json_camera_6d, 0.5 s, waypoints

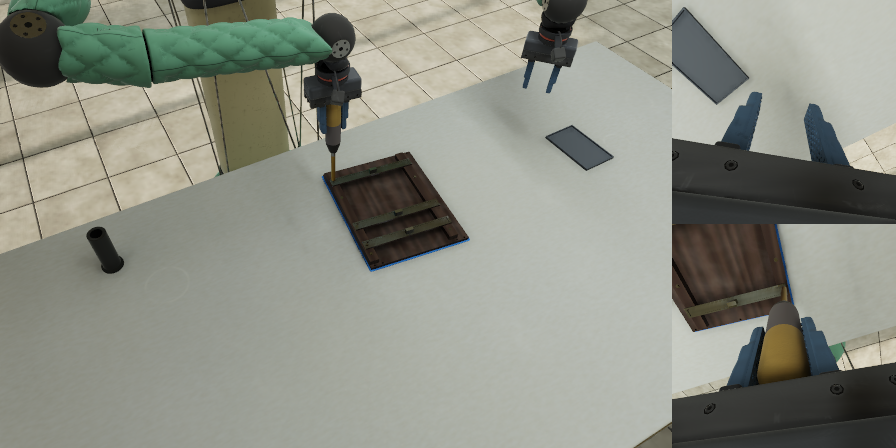R -7 -216 1186, 0 65 76, -94 26 -22, 35. L 487 -336 1315, 1 66 75, -93 -27 25, 44. Base. Camera 966, -1 -65 -76
{"right": {"position": [-0.007, -0.216, 1.186], "rotation": [0.345, 0.715, -0.608, -0.939, 0.264, -0.222], "gripper": 0.035}, "left": {"position": [0.487, -0.336, 1.315], "rotation": [-0.368, 0.703, -0.609, -0.930, -0.273, 0.247], "gripper": 0.044}, "base": [0.000, 0.000, 0.000]}

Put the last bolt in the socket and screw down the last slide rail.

{"right": {"position": [-0.007, -0.218, 1.193], "rotation": [0.345, 0.714, -0.609, -0.939, 0.264, -0.222], "gripper": 0.025}, "left": {"position": [0.488, -0.336, 1.315], "rotation": [-0.368, 0.703, -0.608, -0.930, -0.272, 0.248], "gripper": 0.044}, "base": [0.000, 0.000, 0.000]}
